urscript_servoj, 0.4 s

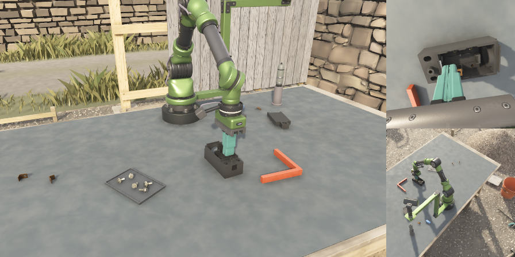R joints 7 32 8 100 -20 56 -104, 436 -7 60, 0 0 -100, -100 -4 0, 0. Camera 1104 -386 493, -84 33 -43, 37 93 -1
servoj([0.1176, 0.5586, 0.1324, 1.7483, -0.3556, 0.9840, -1.8180])
rq_move(254)

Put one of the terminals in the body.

servoj([0.1169, 0.5663, 0.1324, 1.7536, -0.3532, 0.9663, -1.8120])
rq_move(255)
